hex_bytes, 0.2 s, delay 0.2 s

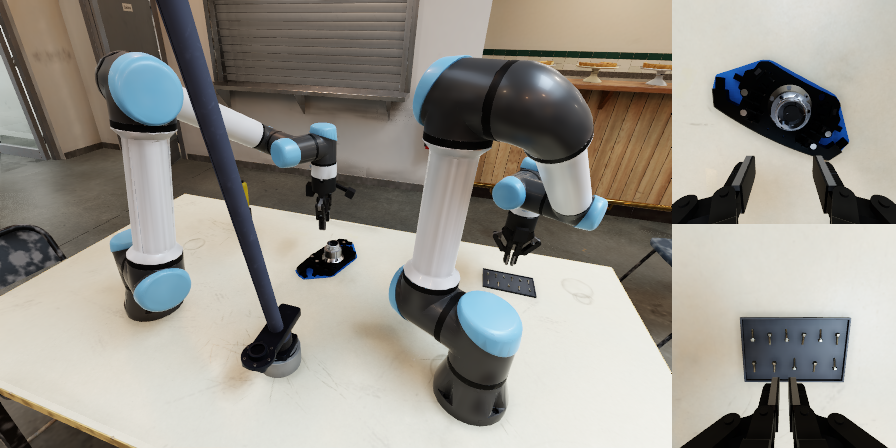R 520 583 872, 0 100 0, 94 0 -34, 8. L -32 531 1001, 0 100 -1, -18 -1 -98, 52. Camera 682, 0 48 88, 100 -1 0

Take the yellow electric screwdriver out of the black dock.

83A7C3908800800800E4D61775970E8027F98CC636
